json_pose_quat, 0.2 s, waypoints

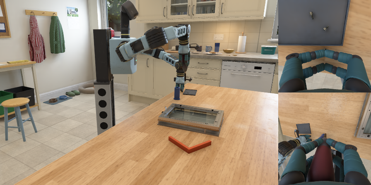R 444 -124 275, 13 26 -96, -35 -89 -29, 6, tips 19 -10 129, 19 12 128, -19 10 128, -19 -11 129. L 462 141 2, 0 0 -100, -30 -95 0, 0, tips 19 5 108, 19 -5 108, -19 -5 108, -19 5 108. Base. Camera 198 -1501 485, -4 96 -28, 100 3 -1
{"right": {"position": [0.444, -0.124, 0.275], "rotation": [0.143, -0.971, 0.187, -0.038], "gripper": 0.006, "thumb": [0.019, -0.010, 0.129], "index": [0.019, 0.012, 0.128], "middle": [-0.019, 0.010, 0.128], "ring": [-0.019, -0.011, 0.129]}, "left": {"position": [0.462, 0.141, 0.002], "rotation": [0.000, -0.988, 0.153, -0.001], "gripper": 0.000, "thumb": [0.019, 0.005, 0.108], "index": [0.019, -0.005, 0.108], "middle": [-0.019, -0.005, 0.108], "ring": [-0.019, 0.005, 0.108]}, "base": [0.000, 0.000, 0.000]}

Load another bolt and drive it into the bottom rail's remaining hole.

{"right": {"position": [0.444, -0.125, 0.277], "rotation": [0.143, -0.970, 0.192, -0.038], "gripper": 0.000, "thumb": [0.018, -0.002, 0.126], "index": [0.022, -0.010, 0.116], "middle": [-0.016, -0.004, 0.122], "ring": [-0.016, 0.010, 0.118]}, "left": {"position": [0.461, 0.141, 0.008], "rotation": [0.000, -0.989, 0.147, -0.001], "thumb": [0.019, -0.004, 0.100], "index": [0.019, 0.009, 0.095], "middle": [-0.019, 0.009, 0.096], "ring": [-0.019, -0.009, 0.096]}, "base": [0.000, 0.000, 0.001]}
